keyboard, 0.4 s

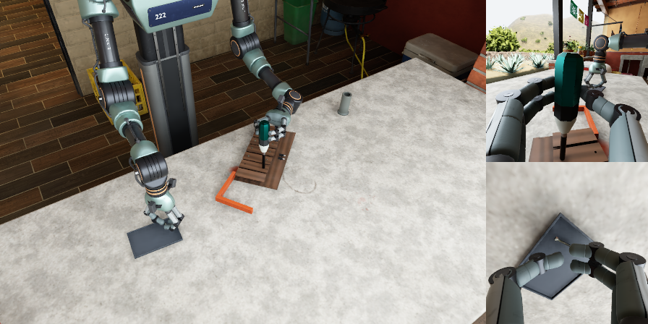R -238 939 674, 2 100 -8, 94 -5 -35, 6, tips 0 -13 130, 12 11 130, -12 11 130. L 71 796 937, -46 -10 -88, -89 4 45, 27, tips 0 23 145, 12 -21 147, -12 -21 146. Base. Camera 964, 0 70 71, 100 0 0

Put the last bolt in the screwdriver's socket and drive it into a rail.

R> f17 w1 q1 L> a13 f9 w33 k14 l4 x15
